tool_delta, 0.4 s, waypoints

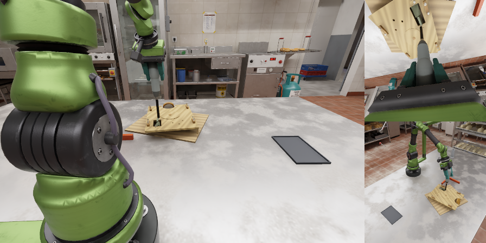R -99 110 630, 5 88 46, -100 2 8, 40. Camera 314, -1 43 90, 100 1 0

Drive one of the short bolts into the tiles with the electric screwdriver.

R502500504499500500480
